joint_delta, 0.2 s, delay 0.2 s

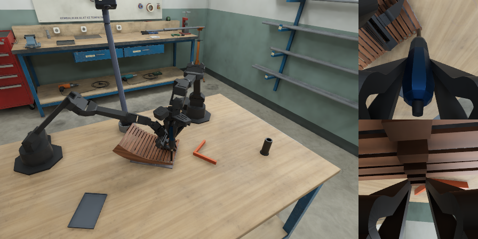R joints 69 47 61 -26 32 36, 348 147 51, 45 53 -71, -77 64 -1, 17. L joints 45 27 57 6 86 -29, 418 89 205, 6 -20 -98, 96 28 0, 27. Camera 1048 -253 751, -72 43 -54, 49 87 4

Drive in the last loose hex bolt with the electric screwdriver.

R500500500498501503490 L514515465500520514490
